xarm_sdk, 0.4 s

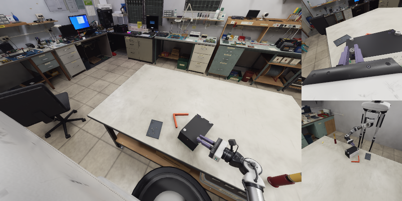R 615 -115 129, 36 91 -22, 93 -37 0, 17. Base. Head 25 45. Camera 244 35 716, 64 30 -70, 43 -90 0
arm.set_servo_cartesian([614.6, -114.7, 128.6, -179.9, -77.0, 68.2])
arm.set_gripper_position(131)
base.move(0.0, 0.0, 0.0)
head.move(25.3, 44.8)

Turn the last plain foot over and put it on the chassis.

arm.set_servo_cartesian([612.0, -114.8, 118.8, -179.9, -77.0, 68.2])
arm.set_gripper_position(78)
head.move(25.2, 44.8)
